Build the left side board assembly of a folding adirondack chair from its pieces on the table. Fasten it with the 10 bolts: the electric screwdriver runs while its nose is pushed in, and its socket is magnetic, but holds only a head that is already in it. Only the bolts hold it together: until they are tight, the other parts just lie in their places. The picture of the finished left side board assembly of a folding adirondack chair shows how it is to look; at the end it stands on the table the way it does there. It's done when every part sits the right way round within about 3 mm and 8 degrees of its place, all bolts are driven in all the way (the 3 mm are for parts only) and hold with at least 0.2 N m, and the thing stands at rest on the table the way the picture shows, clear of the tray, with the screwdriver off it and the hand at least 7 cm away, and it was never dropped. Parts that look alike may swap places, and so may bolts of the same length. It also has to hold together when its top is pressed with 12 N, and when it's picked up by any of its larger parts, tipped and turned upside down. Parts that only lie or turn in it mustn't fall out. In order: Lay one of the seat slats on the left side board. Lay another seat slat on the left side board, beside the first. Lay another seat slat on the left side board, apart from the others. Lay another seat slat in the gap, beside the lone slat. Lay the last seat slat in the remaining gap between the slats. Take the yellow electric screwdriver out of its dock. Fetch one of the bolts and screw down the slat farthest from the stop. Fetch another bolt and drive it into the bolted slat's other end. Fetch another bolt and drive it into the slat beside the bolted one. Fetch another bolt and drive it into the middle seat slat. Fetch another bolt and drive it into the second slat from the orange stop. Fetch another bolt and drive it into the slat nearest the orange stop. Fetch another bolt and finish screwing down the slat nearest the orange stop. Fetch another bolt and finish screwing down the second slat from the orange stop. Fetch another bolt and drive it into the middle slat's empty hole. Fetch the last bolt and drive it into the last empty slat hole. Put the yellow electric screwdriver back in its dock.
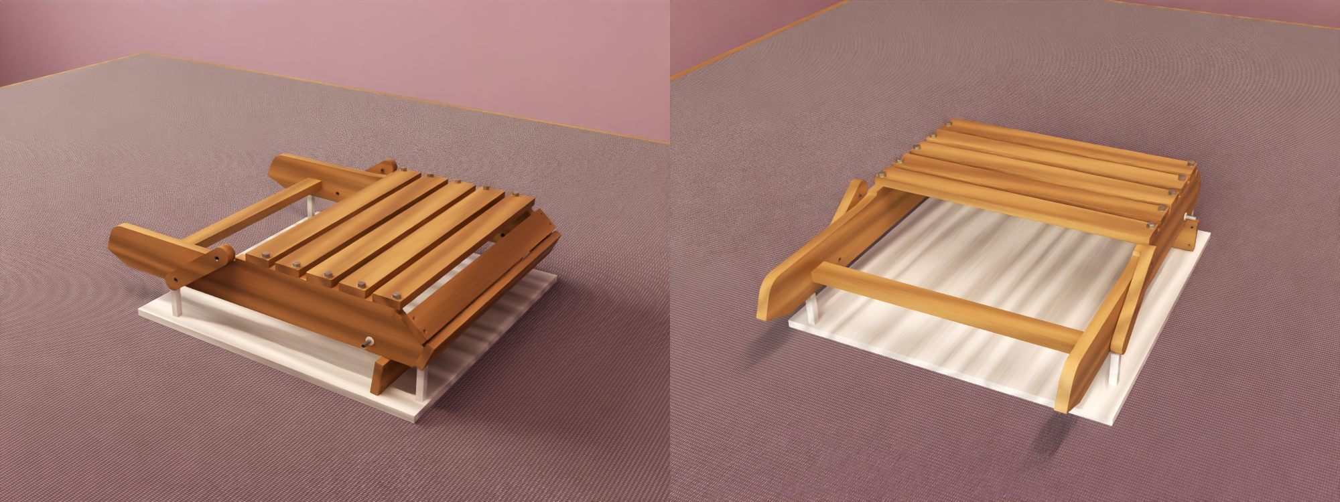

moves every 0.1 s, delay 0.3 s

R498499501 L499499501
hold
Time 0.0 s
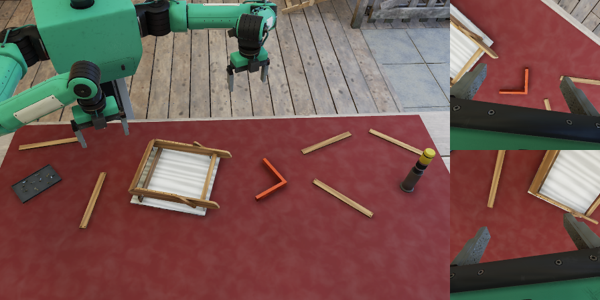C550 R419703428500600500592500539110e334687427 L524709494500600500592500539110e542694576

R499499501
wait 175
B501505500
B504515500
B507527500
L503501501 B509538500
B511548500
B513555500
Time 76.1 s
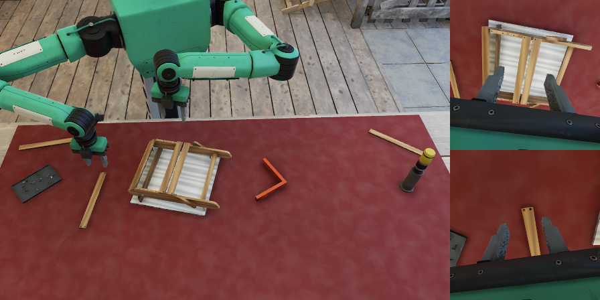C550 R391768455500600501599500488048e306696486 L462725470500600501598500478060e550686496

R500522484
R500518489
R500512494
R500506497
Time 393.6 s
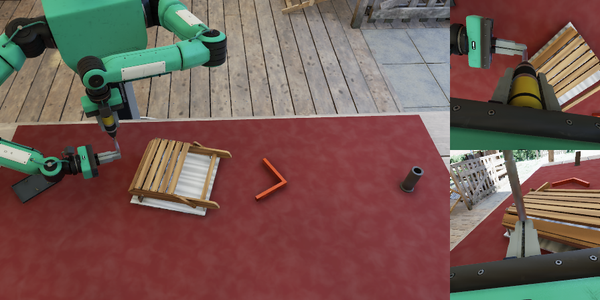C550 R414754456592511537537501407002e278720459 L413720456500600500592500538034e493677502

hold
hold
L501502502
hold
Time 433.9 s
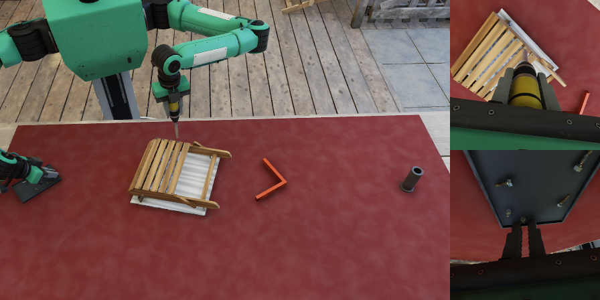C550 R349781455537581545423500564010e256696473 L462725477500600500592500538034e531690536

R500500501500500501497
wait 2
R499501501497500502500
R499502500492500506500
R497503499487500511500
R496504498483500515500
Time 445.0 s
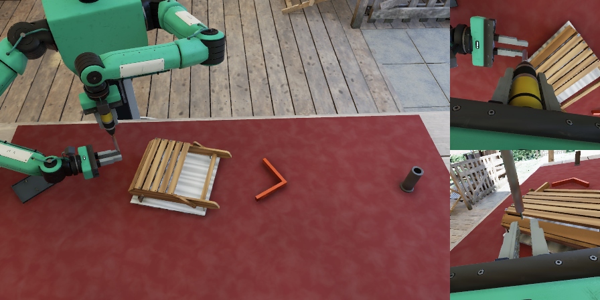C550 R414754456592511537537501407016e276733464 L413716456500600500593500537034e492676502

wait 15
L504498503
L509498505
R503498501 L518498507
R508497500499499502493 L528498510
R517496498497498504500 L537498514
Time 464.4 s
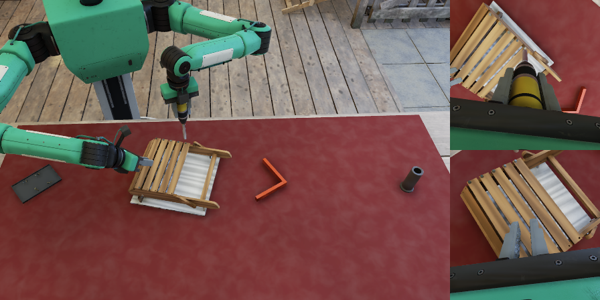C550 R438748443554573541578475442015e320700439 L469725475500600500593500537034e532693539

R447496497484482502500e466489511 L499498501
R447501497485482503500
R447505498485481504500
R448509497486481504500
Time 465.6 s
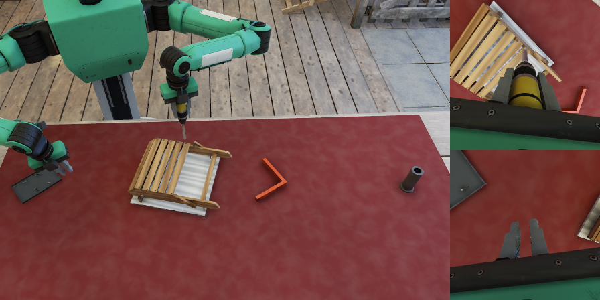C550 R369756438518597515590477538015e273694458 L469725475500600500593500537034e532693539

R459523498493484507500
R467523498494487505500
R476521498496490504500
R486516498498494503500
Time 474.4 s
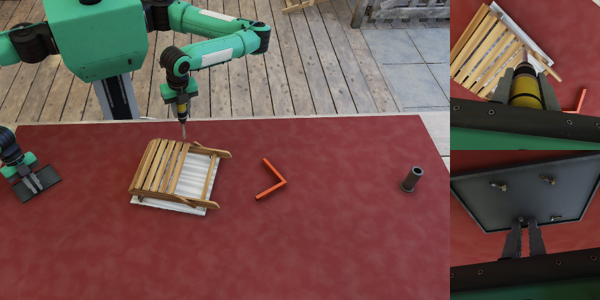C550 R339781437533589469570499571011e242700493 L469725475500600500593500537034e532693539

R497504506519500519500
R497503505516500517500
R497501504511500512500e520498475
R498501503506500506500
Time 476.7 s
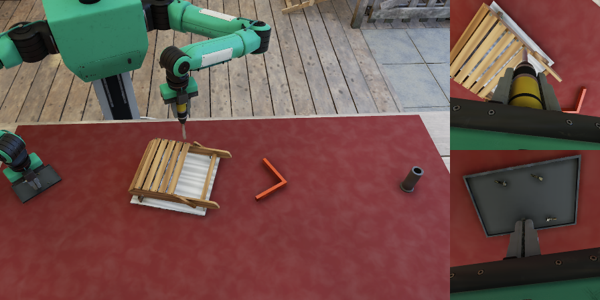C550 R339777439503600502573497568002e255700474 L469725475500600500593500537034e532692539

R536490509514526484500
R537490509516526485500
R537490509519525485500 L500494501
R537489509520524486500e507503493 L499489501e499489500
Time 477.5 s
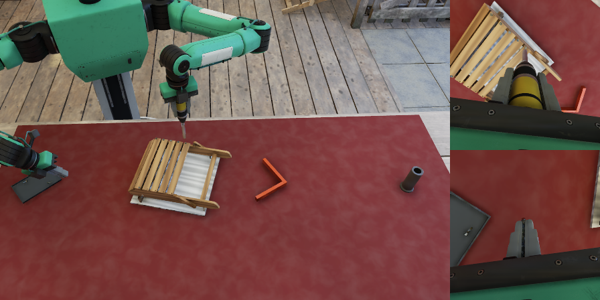C550 R367768445550584523586450494002e257702472 L468723475500600501593500537034e532690539

R536488508528517489500 L461488487e476486470
R534488508529516489500 L455491485
R534488508530514490500 L454493485
R535488509531512490500 L455494485
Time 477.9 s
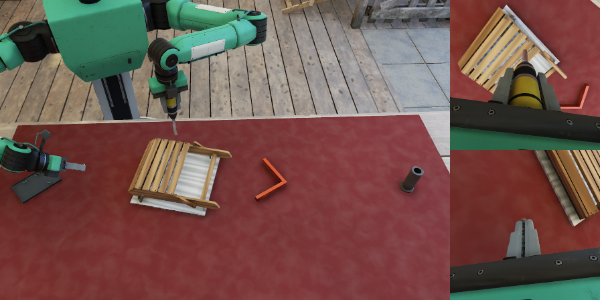C550 R383763449572562531568448449002e261706468 L459716472500600501593500537034e527680533

R534488509529509491500 L456495486
R532489509527507492500 L455495486
R528490508522505494500 L457496486e464493475
R524492507516504496500e516515493 L460498486
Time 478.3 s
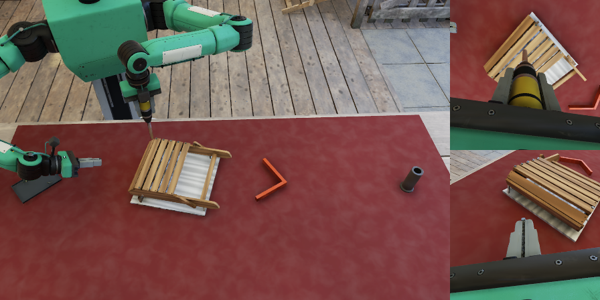C550 R399758452586534537547471416002e268714463 L439714465500600501593499537034e513675518

R518495506509502497500 L468502489
R511497506504501499500 L478506494
R506498504 L489509498
L496509500
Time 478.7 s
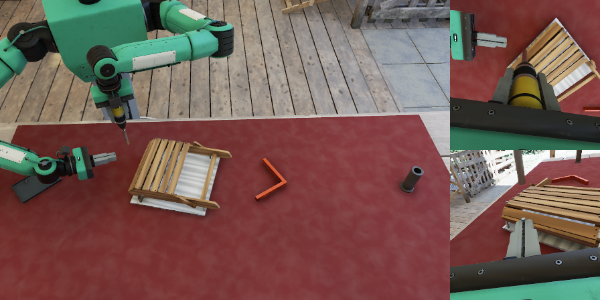C550 R411754455592513537538498408002e275723460 L420713458500600501593499537034e497672507

L500507502
L501503502
L501500502
hold
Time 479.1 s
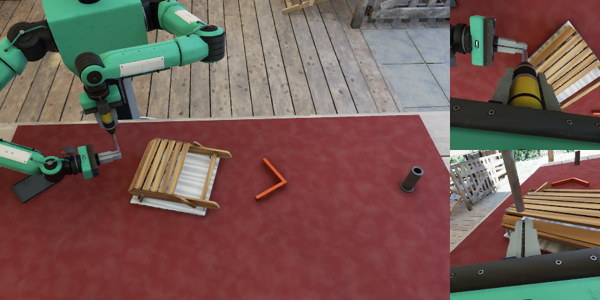C550 R414754456592511537537501407002e277724459 L413717456500600500593500537034e492674503

hold
hold
hold
hold
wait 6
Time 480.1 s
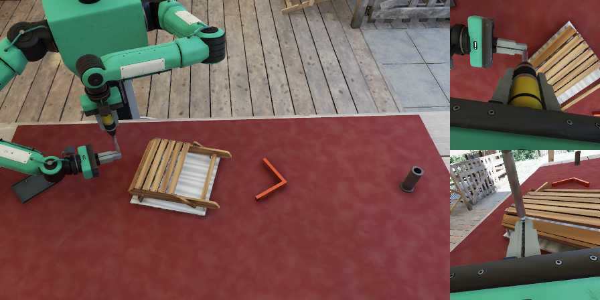C550 R414754456592511537537501407002e277724459 L413718456500600500593500537034e493675503

hold
L501499501
L502501501
L502503501
hold
L500501502
L500502502
L500503502
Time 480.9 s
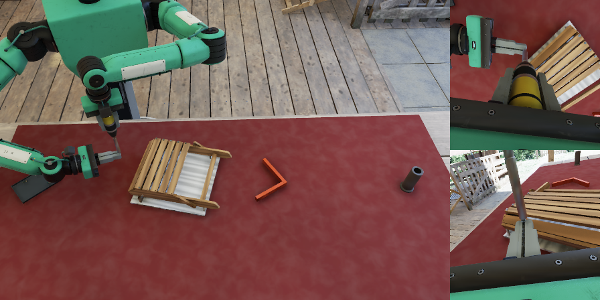C550 R414754456592511537537501407002e277724459 L414720456500600500593500537034e493675503

R501498501500500499500 L501504502
R501497501 L501504502
L501503501
L500503501
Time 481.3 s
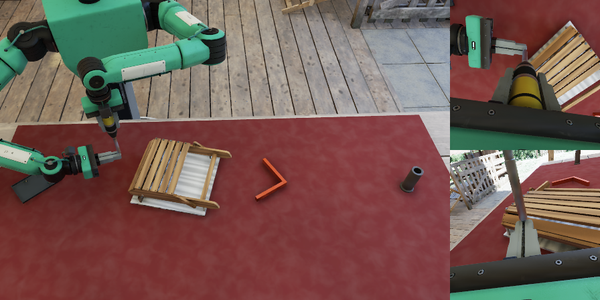C550 R414754456592511537537501407002e277724459 L414721456500600500593500537034e493676503

hold
hold
L500502501
hold
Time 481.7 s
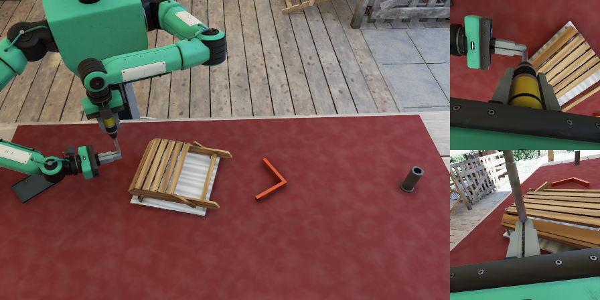C550 R414754456592511537537501407001e277724459 L414721456500600501593499537034e493676503

L500503501
hold
hold
L500501501
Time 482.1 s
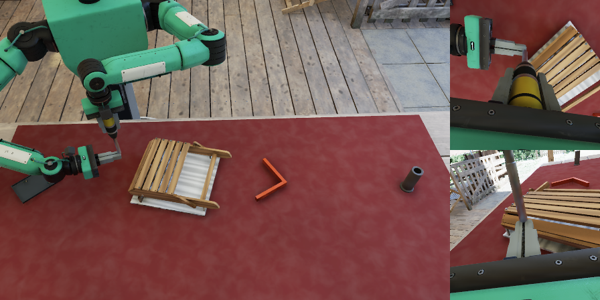C550 R414754456592511537537501407001e277724460 L414721456500600501593499538034e493677503

L500498501
L500496502
L500497502
hold
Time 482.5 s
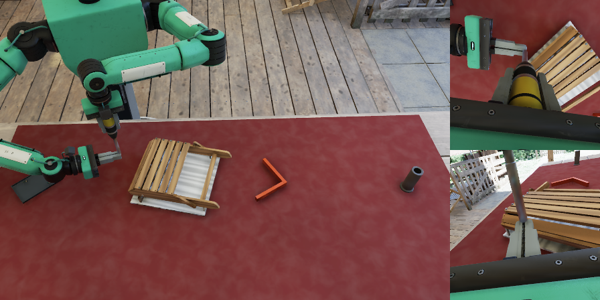C550 R414754456592511537537501407002e277724460 L414721456500600501593499537034e493677503

hold
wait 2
R500499501500500500514
hold
hold
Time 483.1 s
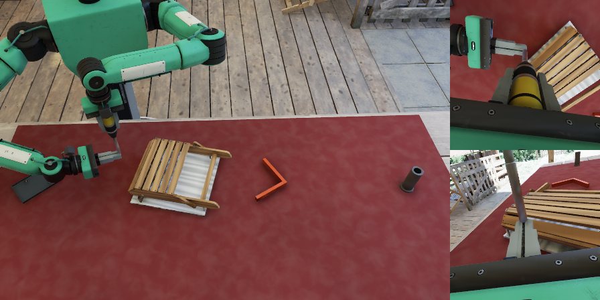C550 R414754456592510537537501407002e277725460 L414721456500600501593499537034e493676503

hold
L500497501
L500493501
L500489501
L501488502
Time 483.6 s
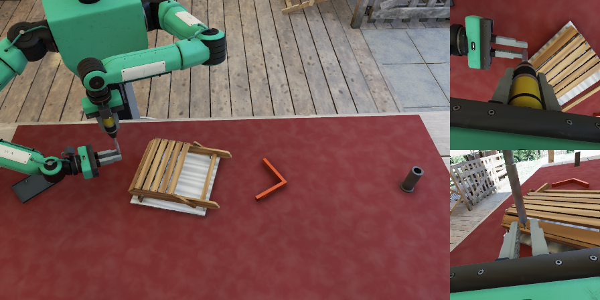C550 R414754456592510537537501407016e277725460 L414721456500600500593500537034e493676503

L501489502
hold
hold
L500498502
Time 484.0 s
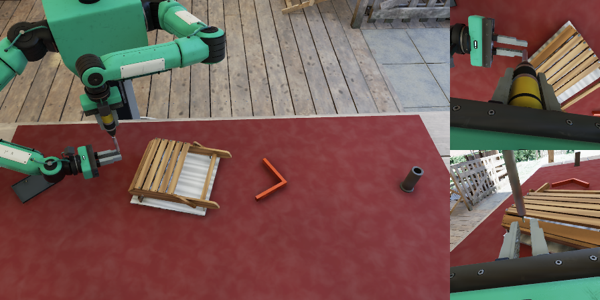C550 R414754456592510537537501407016e277725460 L414717456500600500593500537034e492674503

hold
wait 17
L503498499
L508499496
R503499502499499501500 L515499491
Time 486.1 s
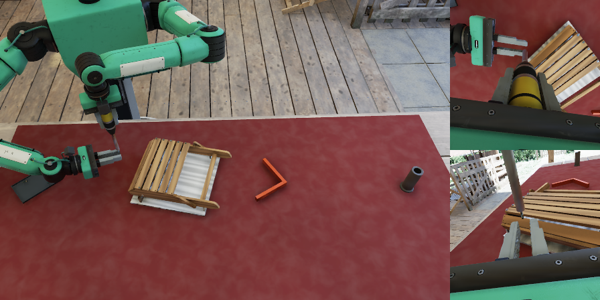C550 R414754456592510537537501407016e277725460 L414716456500600500593500537034e492674503

R508498502498499503500 L523498486
R516496501497498505493 L531498480
R524495501495496508500 L537498475
R532495500493495511500e537472473 L540499473
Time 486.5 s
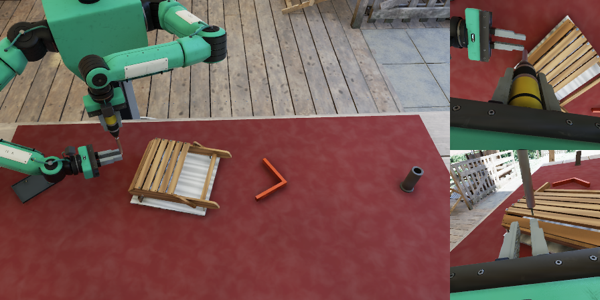C550 R415754456592512538538501407016e277724459 L418716452500600501593500537034e494675504

R538496499492494513500 L541501472
R542498500492493514500 L541503471
R543500500492492514500e562461475 L540505471
R540503500492492514500 L538506473e499505499
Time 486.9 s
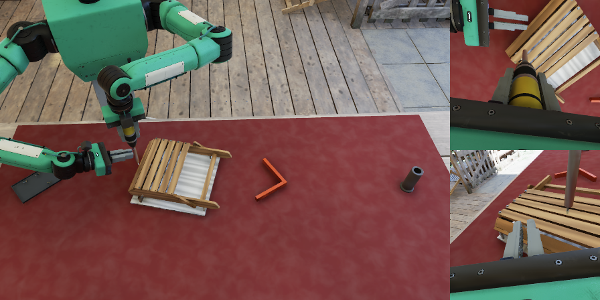C550 R427752456587527542544499410007e288717451 L434717441500600501593500537034e498676506

R536506501493492513500 L535506475
R529509502495494510500 L529506479
R520514502496496507500 L521509484
R512513501497497504500 L513508490
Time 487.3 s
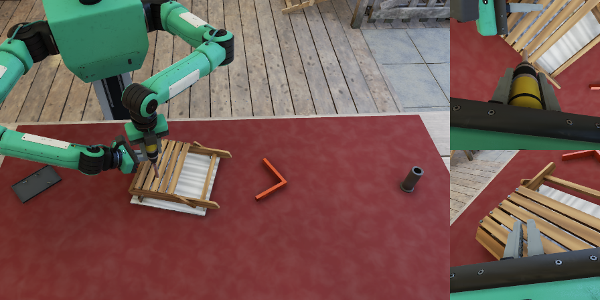C550 R445753455573549548555499416007e313700440 L452720427500600501593500537034e499679506

R505510501 L505506497
R500507501 L500502500
R499504501 L499499501
hold
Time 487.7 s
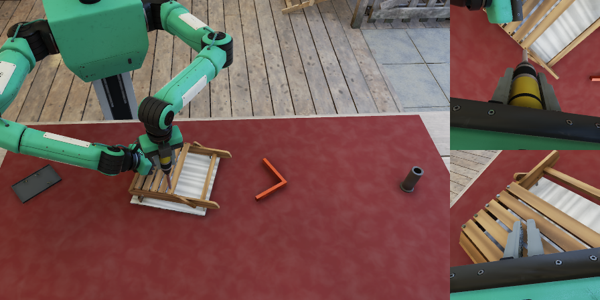C550 R453759455565558550560501420007e330696439 L460724421500600501593500537034e498681505

R500501501
hold
hold
hold
hold
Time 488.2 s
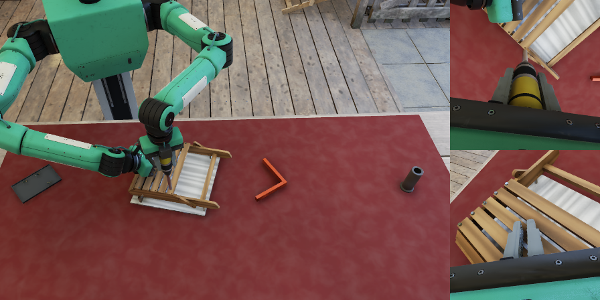C550 R453761455565557549560500420007e330697439 L460725421500600500593500537034e498681505

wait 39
L500499502
L500502502
L500504502
L500505502
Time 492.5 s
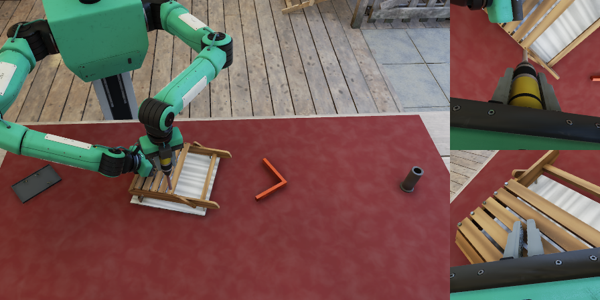C550 R453761455565557549560500420007e330697439 L460725421500600501593500537034e498681505

L500505502
L500505501
L500504501
L500504501
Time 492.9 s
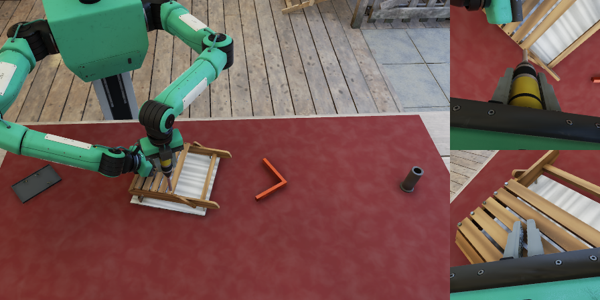C550 R453761455565557549560500420007e330697439 L460727421500600500593500537034e499682505

L500505501
L500505502
L500504502
L500505501
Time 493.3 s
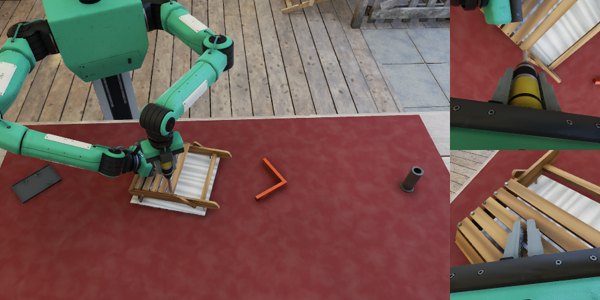C550 R453761455565557549560500420007e330697439 L460730421500600501593500537034e499684505

hold
hold
L500504501
hold
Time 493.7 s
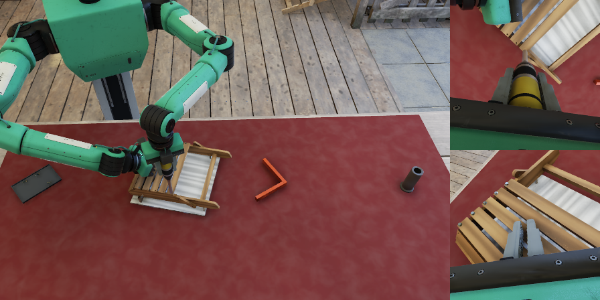C550 R453761455565557549560500420007e330697439 L460731421500600500593500537034e499685505

L500504501
L501504501
hold
L500504502
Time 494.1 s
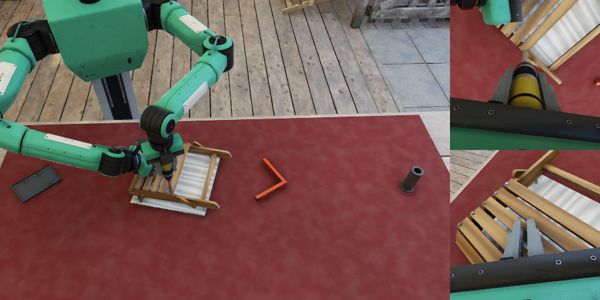C550 R453761455565557549560500420007e330697439 L460732421500600500593500537034e499685505

L500505502
hold
L499504501500500500500
L499504501
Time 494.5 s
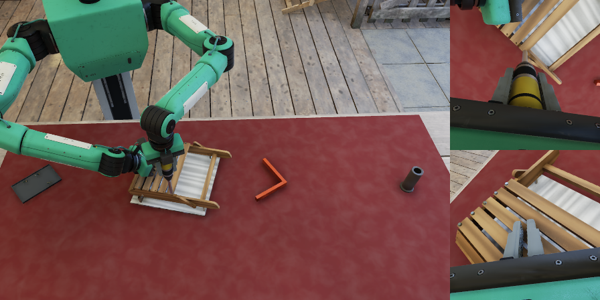C550 R453761455565557549560500420007e330697439 L460732421500600500593500537034e499685505

hold
L500504500
L500505500
hold
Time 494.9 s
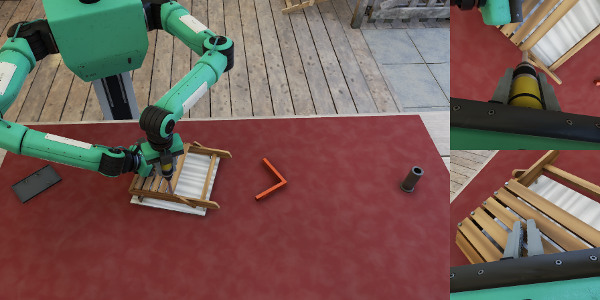C550 R453761455565557549560500420007e330697439 L460732421501600500593499537034e499685505

hold
L501504501
hold
hold
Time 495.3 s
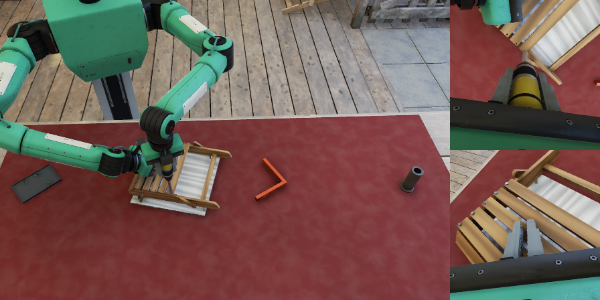C550 R453761455565557549560500420007e330697439 L460732421501600500593499538034e499685505

hold
Le499512498
hold
L500505500
